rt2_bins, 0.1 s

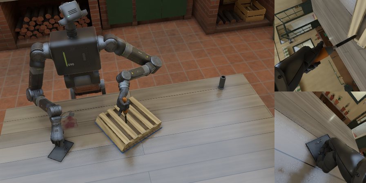R 398 -167 1, 0 0 -100, 100 -6 0, 2, tips 18 34 107, 18 60 108, 7 44 74, -10 40 66, -21 39 60. L 458 273 256, 80 50 -34, -50 86 8, 0, tips 66 -96 78, 22 -30 71, 6 -28 61, -11 -27 54, -28 -39 69. Base. Camera 1530 158 1415, -72 11 -68, 18 98 -4

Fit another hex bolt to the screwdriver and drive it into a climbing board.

0 128 128 128 128 128 128 250 128 128 128 128 128 128 128 128 128 128 128 128 128 128 128 139 117 132 129 128 135 255 128 128 128 128 128 128 128 128 128 128 128 128 128 128 128 128 128 128
